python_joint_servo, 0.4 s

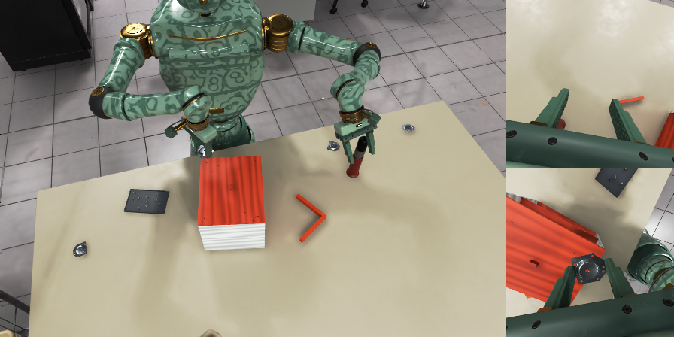R joints 102 17 -77 94 140 -130 -4, 472 -36 278, -1 0 -100, -77 -64 1, 46. L joints 85 69 -59 106 99 -114 -95, 550 444 293, 46 26 -85, 33 -94 -11, 62. Torso joints 284. Base. Camera 1226 75 1219, -58 3 -82, 8 100 -2
right.servo_j([1.774, 0.290, -1.348, 1.647, 2.448, -2.271, -0.075])
right.gripper.move(0.046)
left.servo_j([1.477, 1.205, -1.024, 1.852, 1.720, -1.990, -1.654])
left.gripper.move(0.062)
torso.move(0.284)
base.move(0.000, 0.000, 0.000)

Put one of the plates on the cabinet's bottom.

right.servo_j([1.637, 0.240, -1.343, 1.642, 2.271, -2.222, -0.145])
right.gripper.move(0.036)
left.servo_j([1.476, 1.206, -1.024, 1.853, 1.718, -1.987, -1.655])
